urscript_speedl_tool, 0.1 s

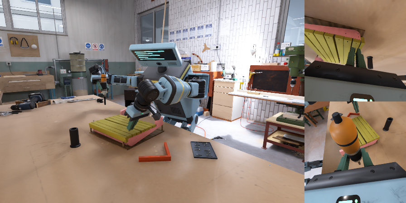R -324 167 1160, 48 57 -67, -81 -1 -58, 35. L -100 287 751, -41 86 31, -64 -3 -77, 6. Base. Camera 1153, 0 22 98, 100 0 0

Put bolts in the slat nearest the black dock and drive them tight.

speedl(in_tool([0.000, 0.000, 0.000, 0.00, 0.00, 0.00]), a=5) # right
rq_move(255) # right
speedl(in_tool([0.009, -0.001, 0.017, -0.03, -0.02, 0.02]), a=5) # left
rq_move(255) # left
set_base([0.000, 0.000, 0.00])
